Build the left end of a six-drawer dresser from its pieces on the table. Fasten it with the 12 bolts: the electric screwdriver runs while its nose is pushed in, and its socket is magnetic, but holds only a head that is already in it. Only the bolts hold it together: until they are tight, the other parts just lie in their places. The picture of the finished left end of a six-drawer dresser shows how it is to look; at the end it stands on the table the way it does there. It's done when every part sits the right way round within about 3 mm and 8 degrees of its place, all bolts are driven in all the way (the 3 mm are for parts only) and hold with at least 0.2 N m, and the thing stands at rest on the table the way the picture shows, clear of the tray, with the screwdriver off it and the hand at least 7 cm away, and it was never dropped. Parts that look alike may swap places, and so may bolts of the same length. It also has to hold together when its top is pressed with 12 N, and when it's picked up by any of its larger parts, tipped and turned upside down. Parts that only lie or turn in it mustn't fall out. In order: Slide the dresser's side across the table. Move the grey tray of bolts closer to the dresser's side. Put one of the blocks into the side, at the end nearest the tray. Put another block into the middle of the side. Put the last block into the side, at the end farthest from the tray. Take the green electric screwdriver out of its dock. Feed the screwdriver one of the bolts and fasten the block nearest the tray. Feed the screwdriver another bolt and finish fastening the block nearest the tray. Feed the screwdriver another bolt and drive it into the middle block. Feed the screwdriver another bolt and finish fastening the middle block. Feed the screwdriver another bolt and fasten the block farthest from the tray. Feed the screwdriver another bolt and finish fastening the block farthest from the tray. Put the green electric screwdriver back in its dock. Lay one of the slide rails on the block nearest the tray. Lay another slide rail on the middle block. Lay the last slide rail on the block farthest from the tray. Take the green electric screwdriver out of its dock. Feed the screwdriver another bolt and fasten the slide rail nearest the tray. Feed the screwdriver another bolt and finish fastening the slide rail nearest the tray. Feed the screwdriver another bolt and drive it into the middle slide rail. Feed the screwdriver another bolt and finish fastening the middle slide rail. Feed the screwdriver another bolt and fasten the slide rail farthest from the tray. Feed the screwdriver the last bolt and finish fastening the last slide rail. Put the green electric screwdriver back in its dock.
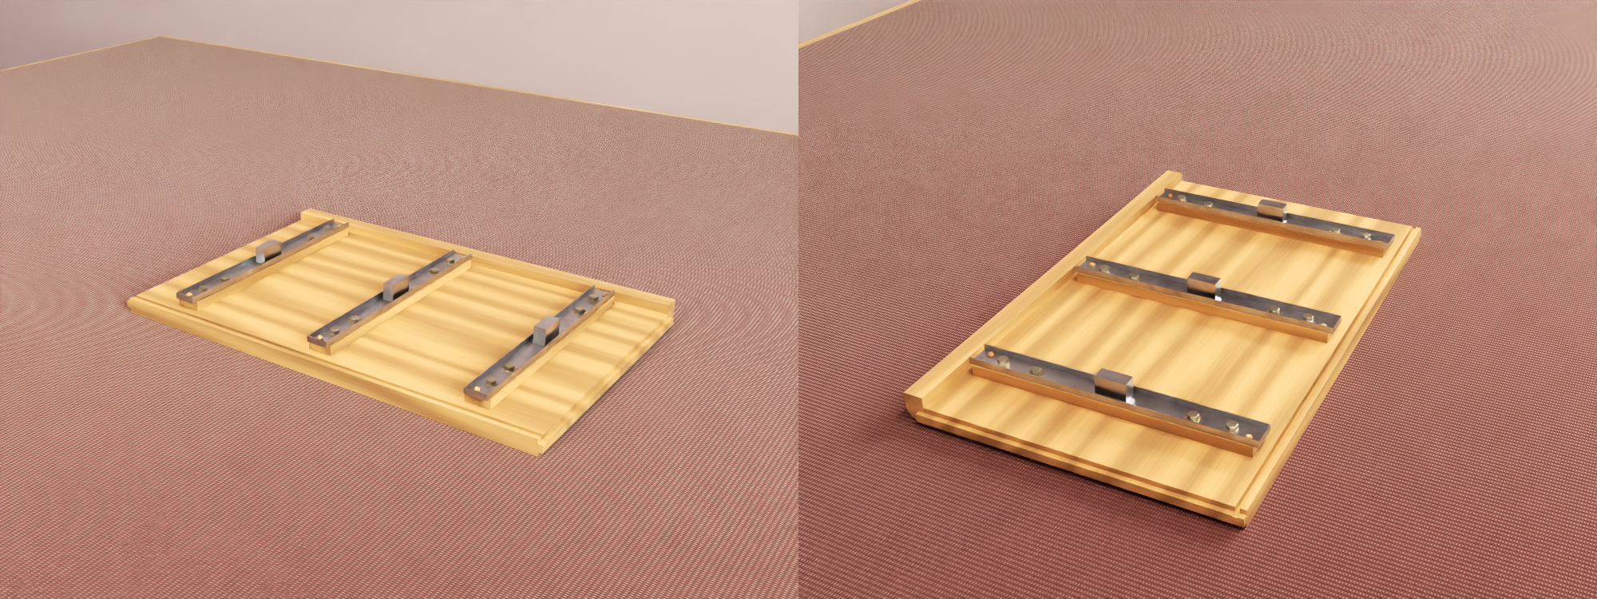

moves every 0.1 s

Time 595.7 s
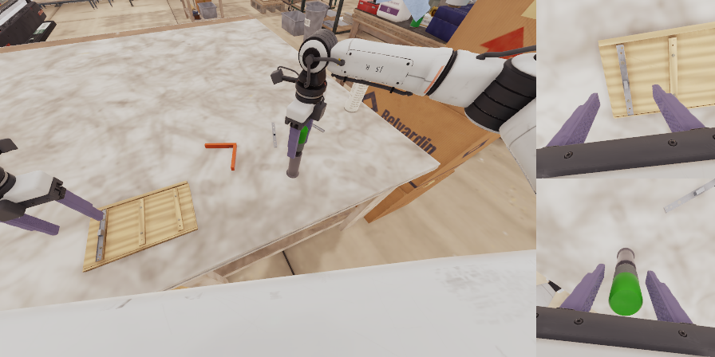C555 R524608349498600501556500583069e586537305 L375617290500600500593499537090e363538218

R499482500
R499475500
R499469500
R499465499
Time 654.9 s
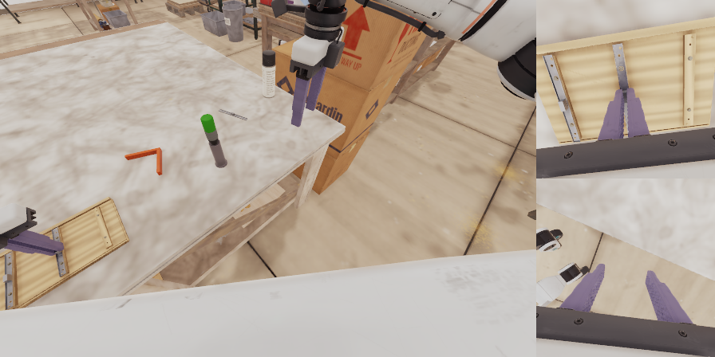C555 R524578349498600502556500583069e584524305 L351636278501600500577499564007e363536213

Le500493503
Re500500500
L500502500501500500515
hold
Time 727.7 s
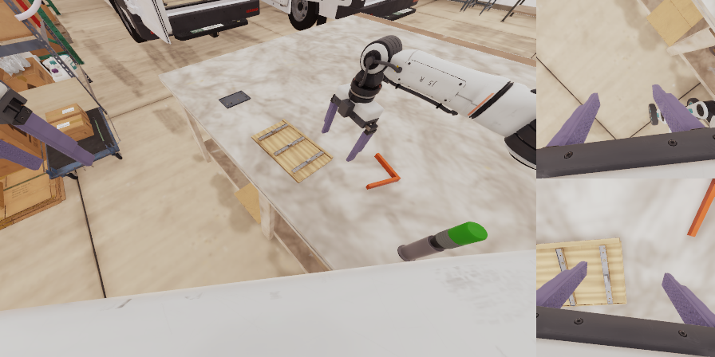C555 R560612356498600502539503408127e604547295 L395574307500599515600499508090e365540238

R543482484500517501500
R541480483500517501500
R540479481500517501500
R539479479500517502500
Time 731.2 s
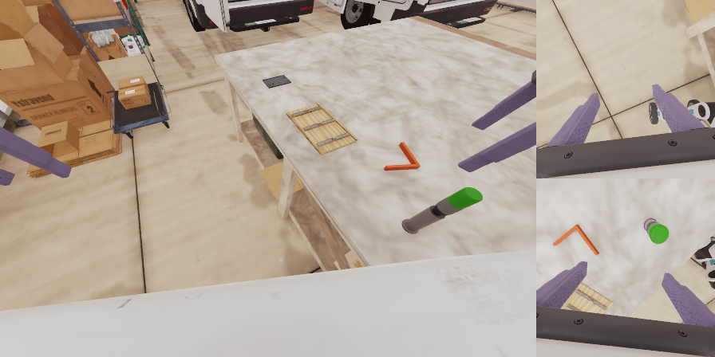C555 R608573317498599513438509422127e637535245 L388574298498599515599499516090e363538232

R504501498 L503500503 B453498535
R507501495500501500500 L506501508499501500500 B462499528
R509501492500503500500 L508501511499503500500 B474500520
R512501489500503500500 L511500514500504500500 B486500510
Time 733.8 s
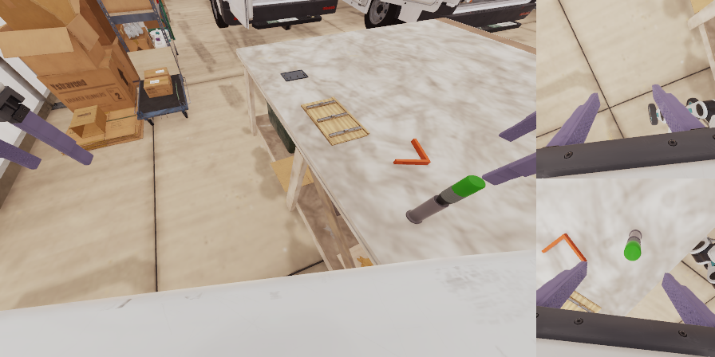C555 R616573309499599512433509426127e638534233 L395574307500599514600499509090e365540238

R504521495495500500500
R504528493494500499500
R504533493493499499460
R504536494494499500479
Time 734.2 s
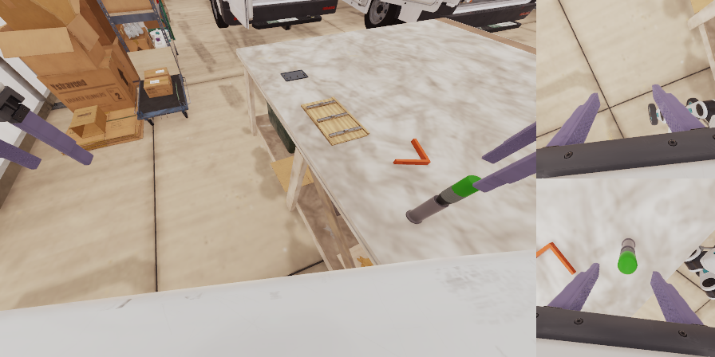C555 R618585306500600503434502425087e638534232 L395574307500599514600499509090e365540238

R504537496496500500500
R503535497
R502533499
R501529500
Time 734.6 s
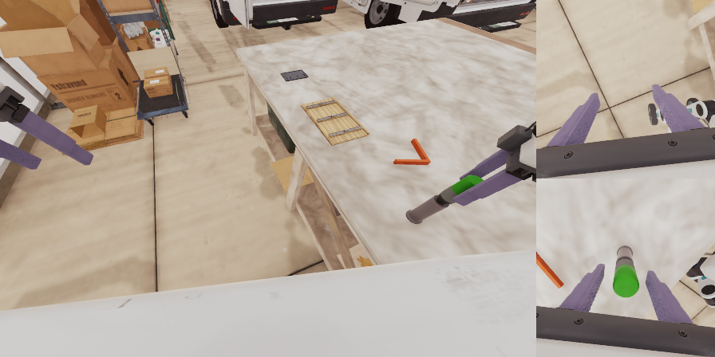C555 R619601305500600499434499425070e638533231 L395574306500599514600499509090e365540238

R500523500
R499516500
R499510500
R500505501
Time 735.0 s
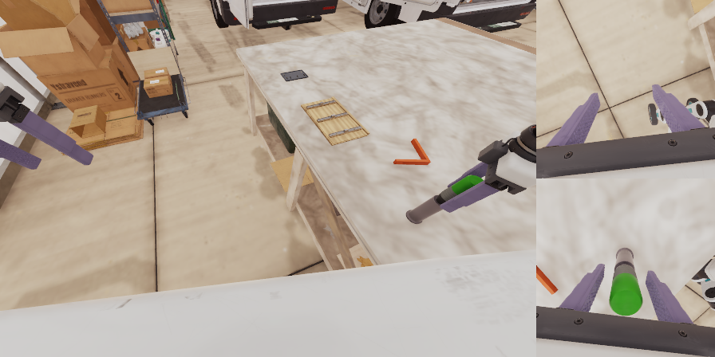C555 R619609305500600499434499425070e638533232 L395574306500599514600499509090e365540238

R500502501
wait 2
R500499500500500500460
R500499500500500500460
R500500500500500500460
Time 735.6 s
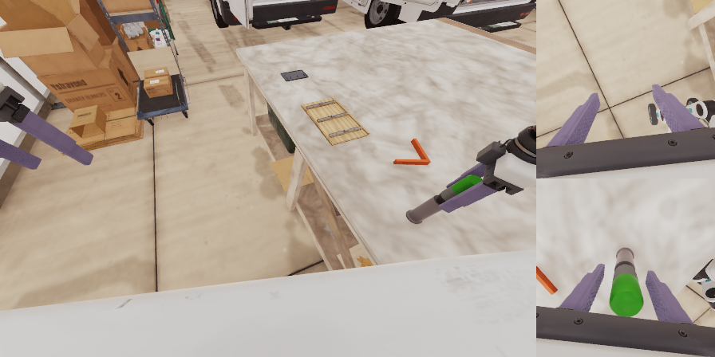C555 R619610305500600499434499425070e638533232 L395574306500599514600499509090e365540238

hold
hold
R500500500500500500460
R500500499500500500490
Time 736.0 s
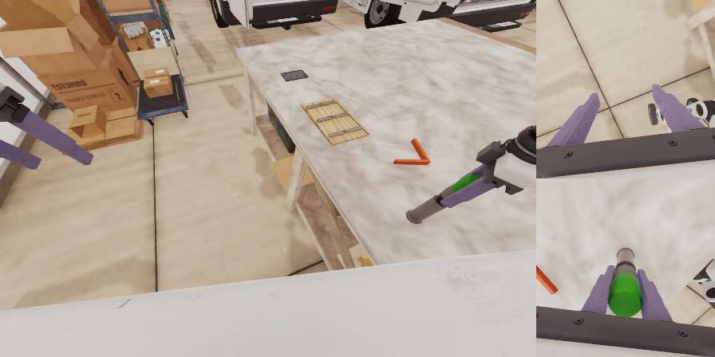C555 R619610305500600499434499425037e638533232 L395574306500599514600499509090e365540238

R500500499500500500490
R500500499500500500490
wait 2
R499500499499500500500
hold
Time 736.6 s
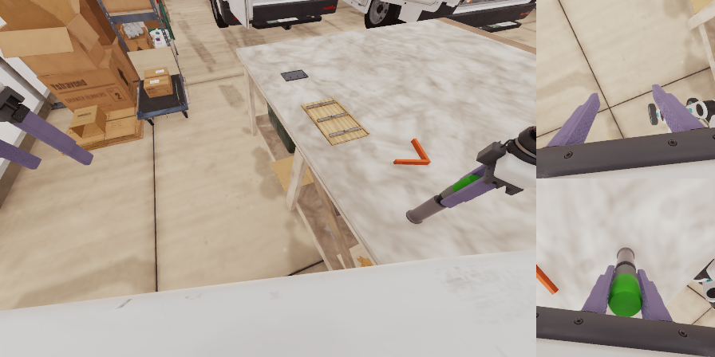C555 R619610305500600500433500425037e638533232 L395574306500599514600499509090e365540238

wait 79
L500500500500500500538
R500498499 L501502501500499500500
R499495499 L502505503500497500500
R499488499 L505511507499493500500
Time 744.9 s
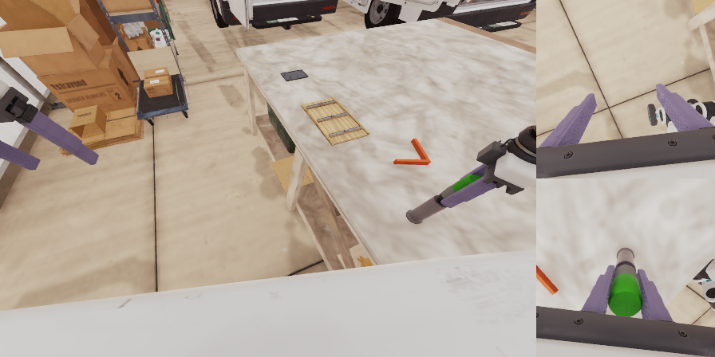C555 R619609305500600499434499425037e638533232 L396575307499599514599499511113e365540239

R500481500 L508516511498490499500
R500473501 L511521515498487499500
R500467501 L513525518498485499500
R500462501 L514527519498484499500
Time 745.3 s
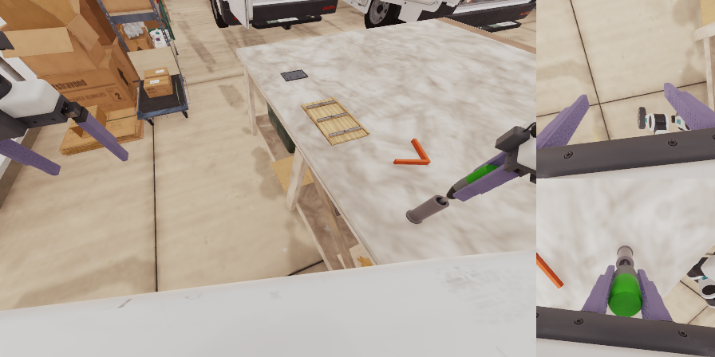C555 R619598305500600499434499425037e638533231 L401584313498599510595499530128e368544247

R499459501 L515528518499483499500
R499457502 L515527518499483499500
R498455503500499500500 L515526517498484499500
R496460509501497500500 L516526516498485499500
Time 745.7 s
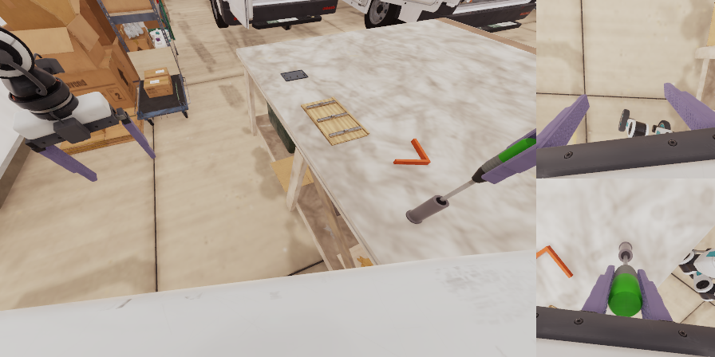C555 R619579306500600499434499425037e638534236 L408596321497600506584499554128e373550256

R493466517501494500500 L518527516499485499500
R489478525502491499500 L519525516499484499500
R486492532503489499500 L520525516499484498500
R485507534503488500500e493502527 L520525516500485498500
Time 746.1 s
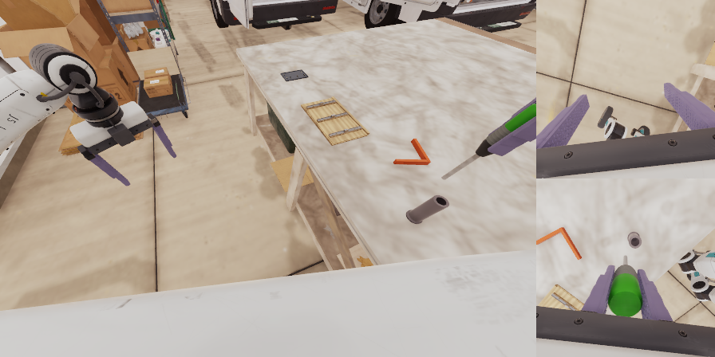C555 R614570316501600502444502417037e636536250 L416607328498600503568499573128e380555265

R485518534503489500500 L520524516499485499500
R487525528503490500500 L519521514499487498500
R489526521502492500500 L516518511500489498500
R492520513502495500500 L510512508500492499500
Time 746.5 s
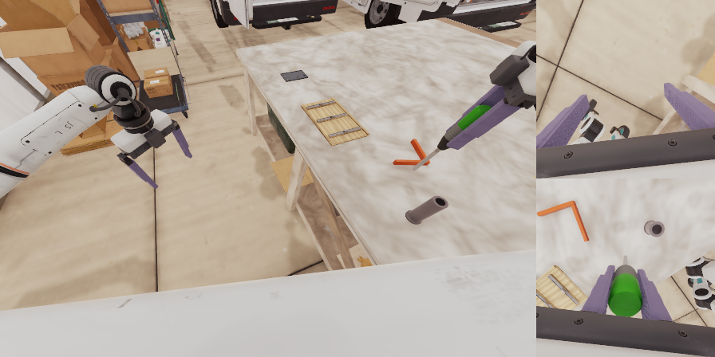C555 R608580329500600505458504410037e633539258 L425618334500600501552499586128e387560271

R495513507 L506508505500495500500
R498507503501499500500 L504504502
hold
hold
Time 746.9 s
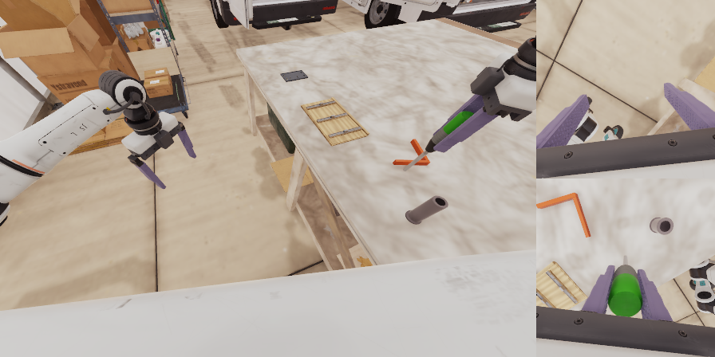C555 R607585331500600506460506409037e633539258 L427620335500600501548499588128e389561272

hold
hold
hold
L500500500500499500500 B501500500
B505500501
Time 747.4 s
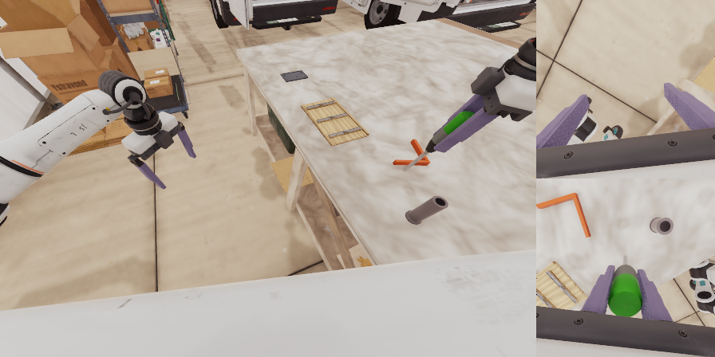C555 R607584331500600506460506409037e633539258 L427620335500600501547499588128e389561272

R499499501 L499500499 B510500502
R497499502 L497500499 B515500503
R497499502 B521500505
R498499502500499500500 L498500499 B526500506
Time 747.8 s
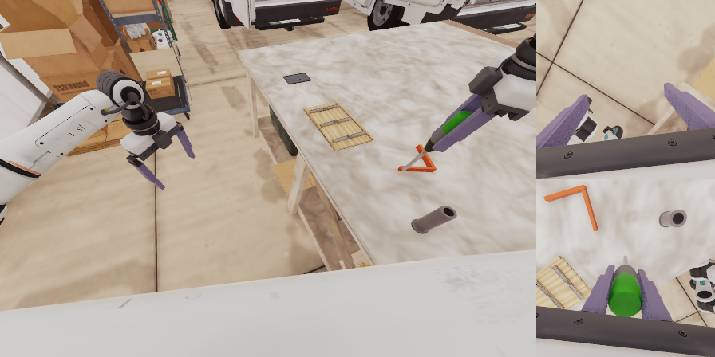C555 R606584331500600507460506409037e633540257 L426620335500600501547499588128e389561271

R498499503 L498501499 B530500506
R498499502 L498501499500499499500 B535500507
R498499501 L498500499 B539501508
R498499502500499500500e500497502 L497500499 B543501510
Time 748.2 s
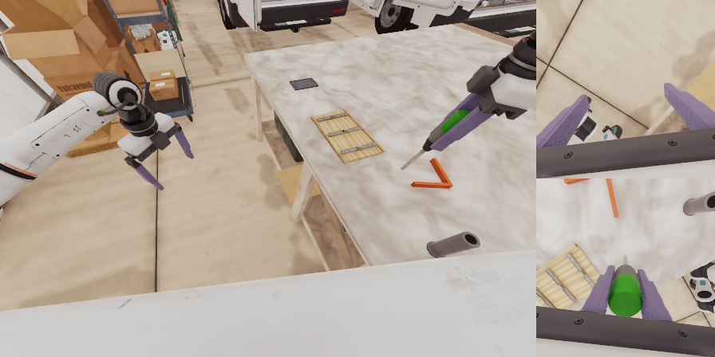C555 R605584332500600506461506408037e633540257 L425620334501600501546498589128e388561269

R498499502 B548500510
R498499502 L499500499 B552500511
L500501500500499501500 B555501512
R498499501 L498501499 B558501513
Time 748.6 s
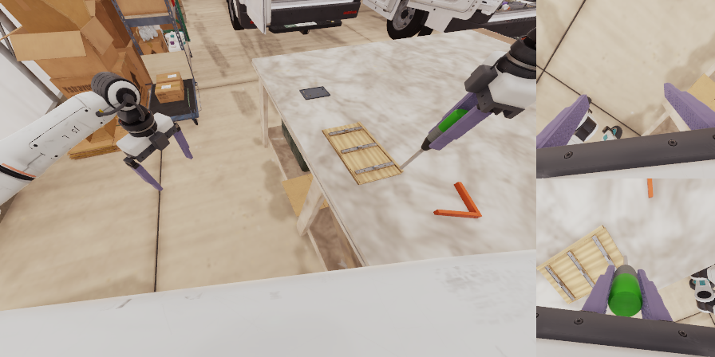C555 R605584333499600506461506408037e633539257 L425620334500600501545499589128e388561268

R498498501 L498500499 B561501513
R499499502 B563501513
R499499501500499500500 L499500500 B566501514
R499499500 B568500515
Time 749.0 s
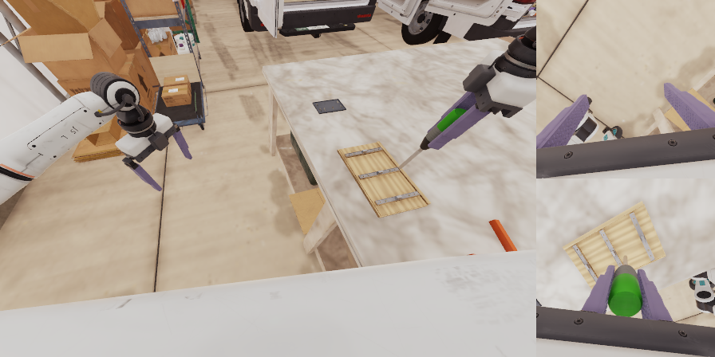C555 R604584333499600506462506408037e633539257 L424620334500600501545499589128e387561267

R499499501 L499500499 B570501515
B571501515
B571501515
R499499500 L499501500 B572501515
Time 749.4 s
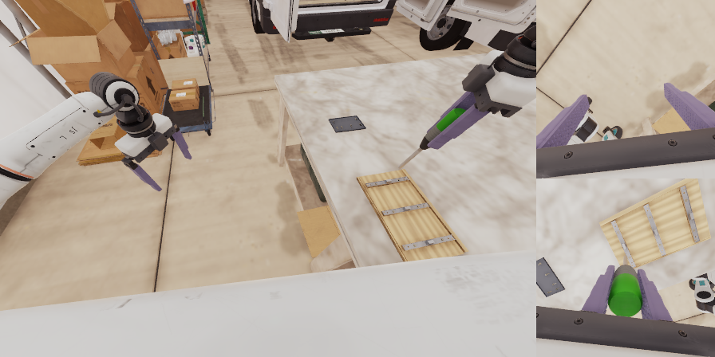C555 R604584333499600506462506408037e633539257 L424620333500600501545499589128e387561266

L499500499 B572501516
R499499501 B572501516
B571501515
R500498499 L500500500 B570501515
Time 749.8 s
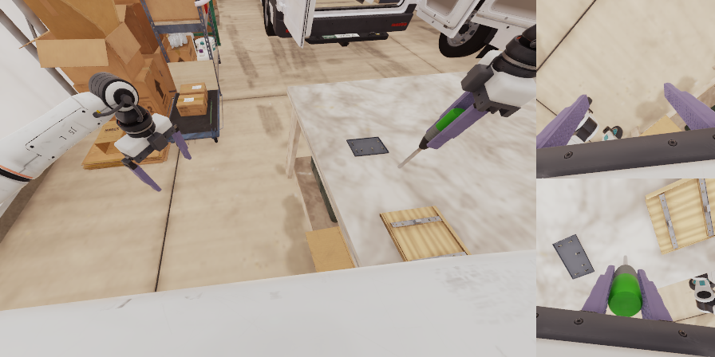C555 R604585334500600506462506408037e632539257 L424620333500600501545499589128e387561266

B569501515
B567501514
R501499499 L501500501 B565501514
B562501513
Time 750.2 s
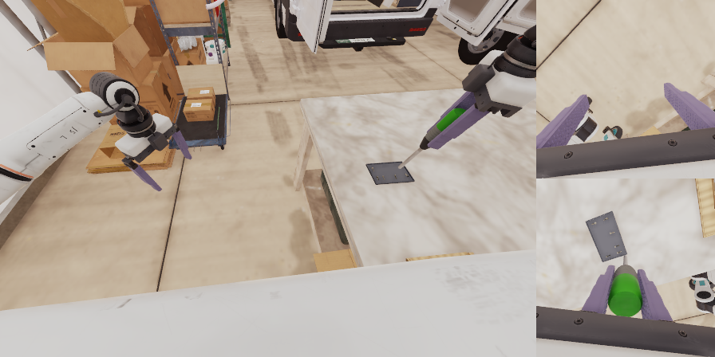C555 R604584333500600506462506408037e633539257 L424620333500600501545499589128e387561267

B559500513
R501498499 L501500500 B557500512
R501498498 B554501511
R501499498500501500500 L501500501 B550501510
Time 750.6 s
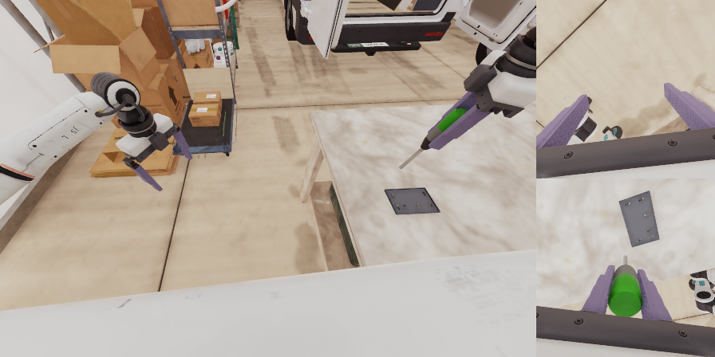C555 R605584333499600506462505408037e633539257 L424620334500600501545499589128e387561268

B545500510
R501498498 L501499500 B541500509
R502498498 L502499500500501500500 B537500508
R501498498 L501500501 B533500507
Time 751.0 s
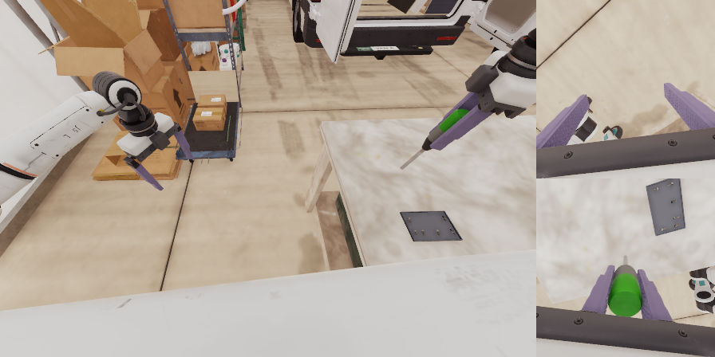C555 R605584332500600506461505408037e633539258 L425620334500600501546499589128e388561269

R501499498 L501500501 B528500506
R501499498500501500500 L502499501 B523501505
R501498497 B518501504
R502498497 L501500500 B512500503
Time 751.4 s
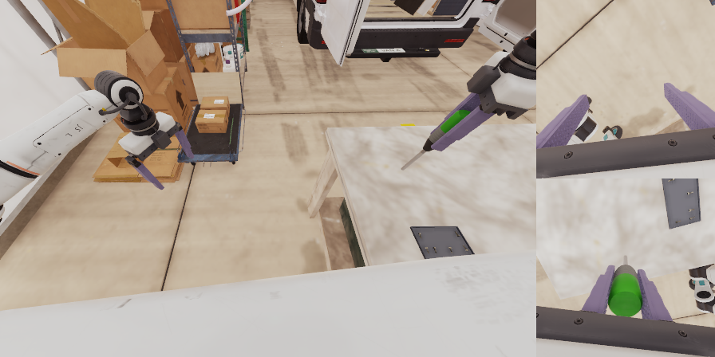C555 R606584331500600506461505408037e633539259 L426620335500600501546499589128e388561271

R503499497 L502500501500501500500 B507499502
R503499497 L504499501 B503500500
R503498497501501500500 L503499501 B501500496
R505498495500502500500 L505500503500501500500 B500500490
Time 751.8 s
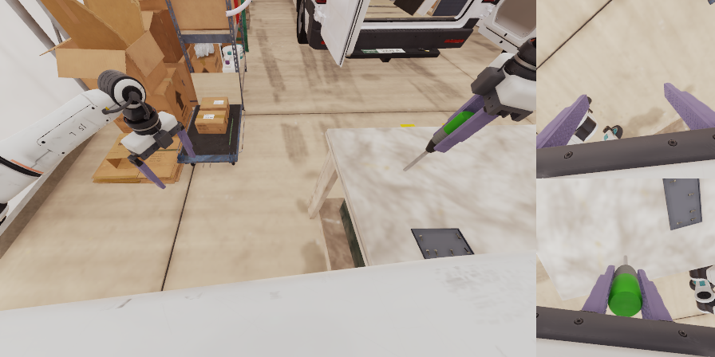C555 R607584330500600506460506409037e633539259 L427620335500600501547499588128e389561272

R508499493500502500500 L509500505500502500500 B500500484
R511499491500503500500 L511500506500503500500 B501500477
R511498489500503500500 L511500507500503500500 B502500471
R510499489500502500500 L512499507500503500500 B502500465
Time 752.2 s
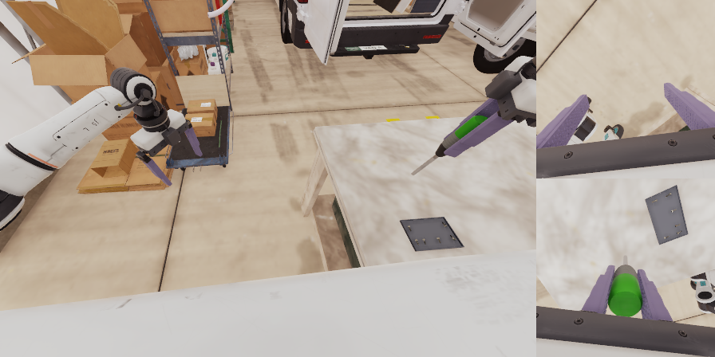C555 R612584326500600506456506410037e634538255 L432620338500600500551499586128e392561274

R510499490500502500500 L512499506501503500500 B501500459
R511499489500503500500 L512500506501502500500 B501500454
R510499489500503500500 L512500506500502500500 B502500449
R508499490500502500500 L510500505500503500500 B502500443
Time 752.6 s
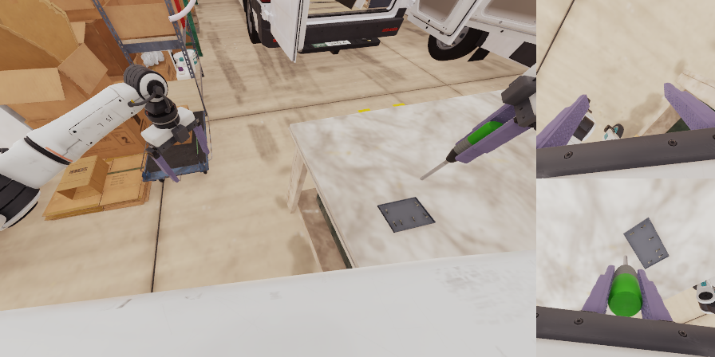C555 R616584322501600506452506412037e636536250 L437620341501600501554499584128e395561276

R508499491500502500500 L510500505 B502500439
R508498490500502500500 L510499505501502500500 B503500435
R507498491500502500500e501501492 L509499504500502500500 B503500431
R507499493499502500500 L508500504500502500500 B502500427
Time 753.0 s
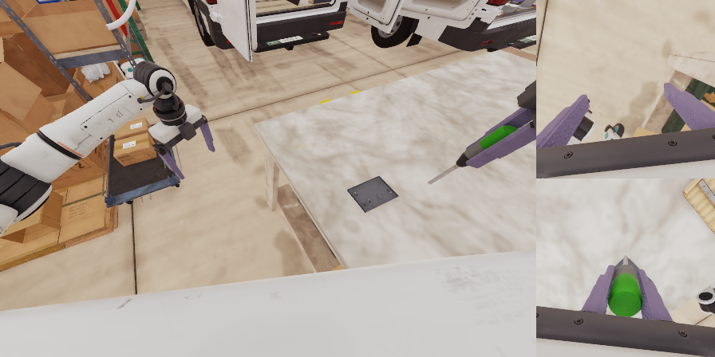C555 R620584318501600506450506414037e636535246 L441619343501600500557499582128e398560278

R506499493499502500500 L508500503 B502500425
R505498494 L507499502501501500500 B503499423
R504499495500501500500 L505500502 B503499421
R504499496500501500500 L504501502500502500500 B503500419
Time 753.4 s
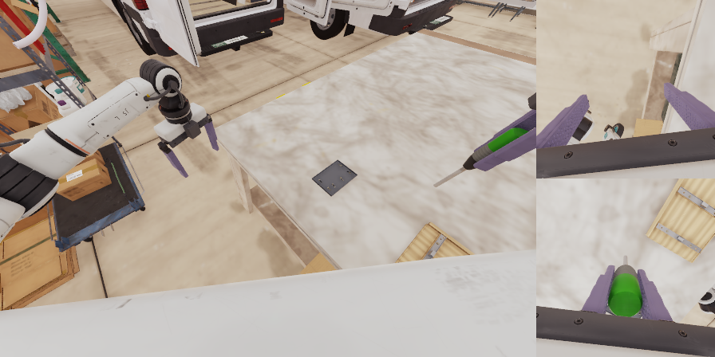C555 R622584315501600506448505415037e637534244 L444619344501600501558499581128e400560280

R502499496500501500500 L503500501 B503500418
R501498496 L502499501 B503500417
R501499498 L502500501 B503500418
L501500500 B503500419
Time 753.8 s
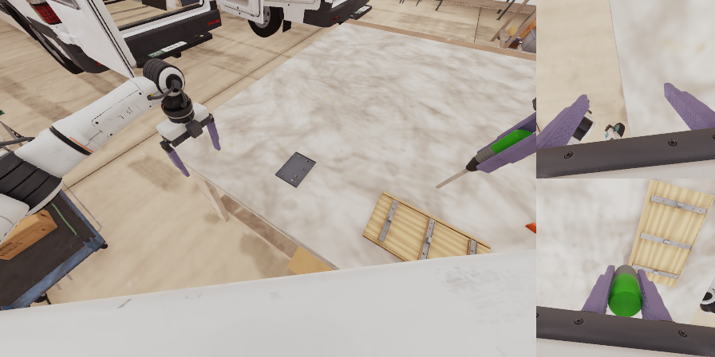C555 R622584314501600506447505415037e637534242 L445619345501600500559499580128e401560281

R499499501 L499500499 B503500420
L498500499 B503500421
R498498502 L497500499 B503500423
R497498503500499500500 L496500499500499500500 B502499426
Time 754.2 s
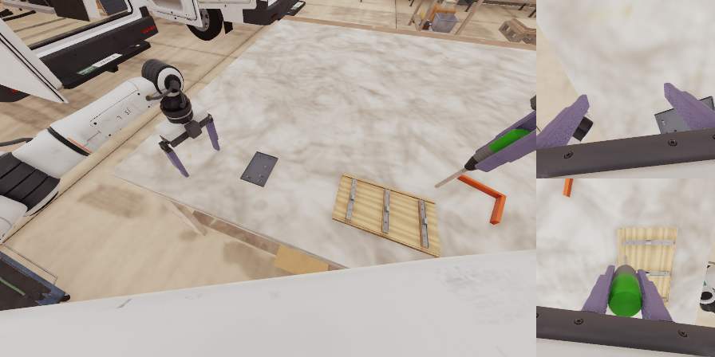C555 R622583315501600506448505415037e637534242 L444619344500600501559499581128e401560281

R496499504 L495500498 B502499429
R496499505500499500500 L494499497501498500500 B502500433
R494499506500498500500 L493500497 B502500437
R492498507 L491501496500499499500 B502500441
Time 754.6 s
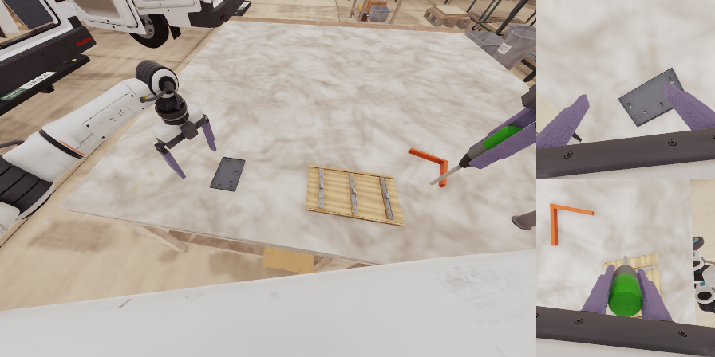C555 R620583318500600506450505414037e637535245 L441619343500600501557499582128e399560280

R493499507500498500500 L491500496500498500500 B502500446
R493499508500498500500 L491500496500498500500 B502500451
R492498509501498499500 L490500495500498500500 B502500456
R491498509501498500500 L490500495500498500500 B502500462
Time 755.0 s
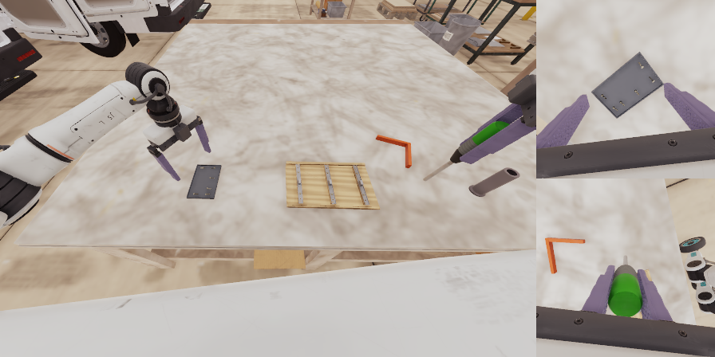C555 R616583321501600506452506412037e636536248 L437619341500600501555499584128e396560278

R490498509500498500500 L489500494500497500500 B501500468
R490499510500497500500 L488500494500497500500 B501500474
R490499510500497500500 L488500494500497500500 B501500480
R489499511500497500500e497499513 L488500494 B500500487
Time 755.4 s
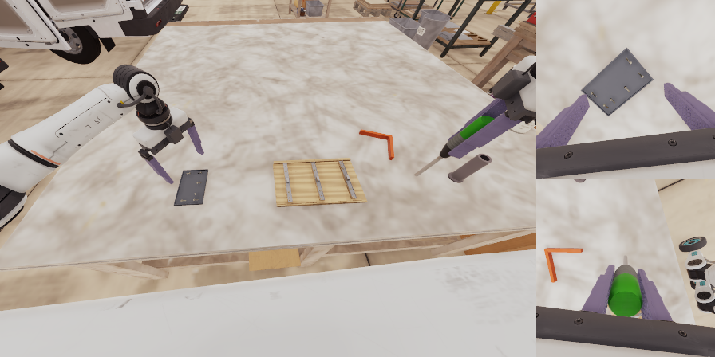C555 R612584326500600506456505410037e635538252 L432619339500600501551499586128e393561276

R489499511500497500500 L488500493500498499500e491501491 B500500493
R489498510500498500500 L488500492500497499500
R490499509500498500500 L490501494500497500500
R493499506 L493500496
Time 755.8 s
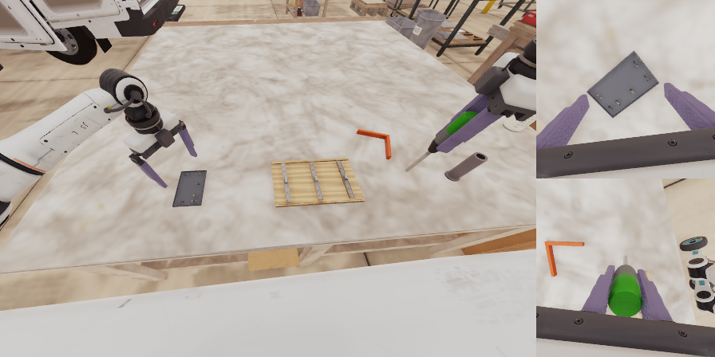C555 R607584330500600506459505409037e634539257 L428620336501600501548499588128e390561273

R497499503500499500500 L496500497
hold
L500500500
hold
hold
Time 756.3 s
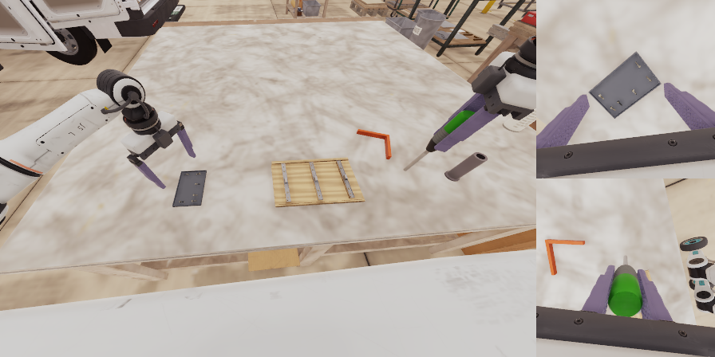C555 R607584331500600506460505409037e633539259 L427620335501600501548499588128e389561272

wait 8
R499499500
R496499501500496500500
R492498502500492500500
R485497505500485500500
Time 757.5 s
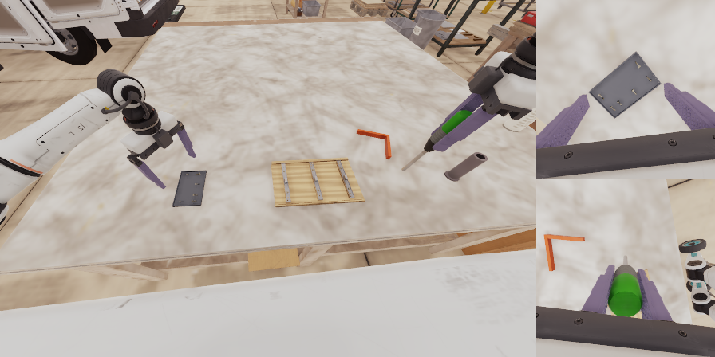C555 R605584331499600506465505406037e633539260 L427620335501600501548499588128e389561272

R478496507500478500500
R472496509500473500500
R469496511500469500500
R467495510499467499500
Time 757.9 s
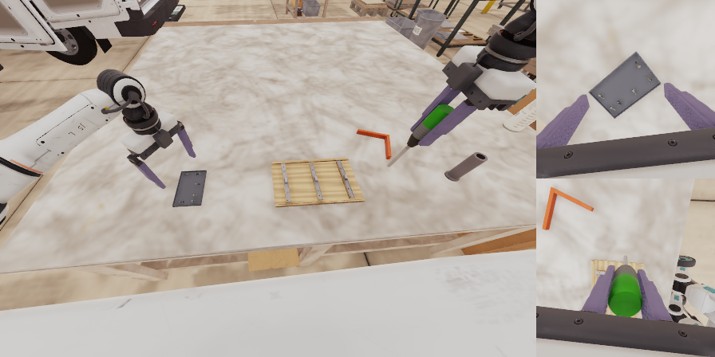C555 R594583335497600505506505400037e629541268 L427620335501600501548499588128e389561272

R466495509500466499500
R465495508500466500500e485496522
R465495508500467500500e485491521 Le500500500
R465495508500467500500e485488520
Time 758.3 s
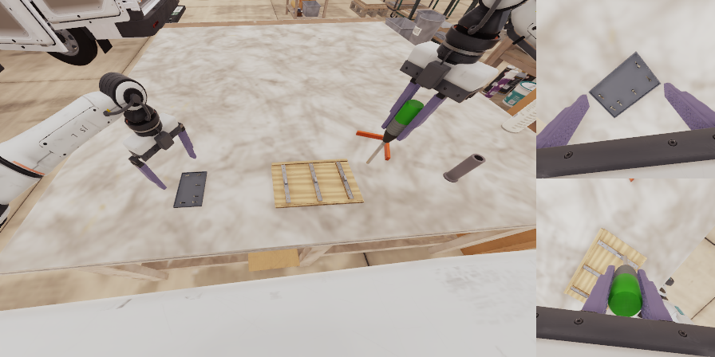C555 R578582338497600502555504417037e621540279 L427621336501600501548499588128e389562272

R466495507500467500500e483490520
R465494506500467500500e482487519 Le499501500
R464497505500466500500
R464494506501466500500e479487518
